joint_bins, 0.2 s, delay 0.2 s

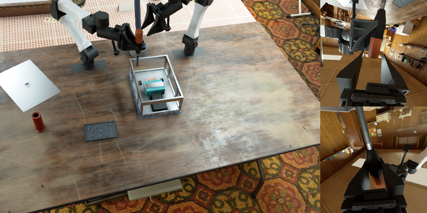R joints 33 -51 143 -2 62 0, 259 -79 1036, 50 87 0, -87 50 1, 34. L joints 53 -14 90 35 70 -7, 247 -40 1117, 25 -91 -33, 97 26 0, 50. Camera 1401 -410 2071, -58 25 -78, 29 95 9

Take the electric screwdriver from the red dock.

128 128 128 128 128 128 82 131 136 128 120 131 129 173
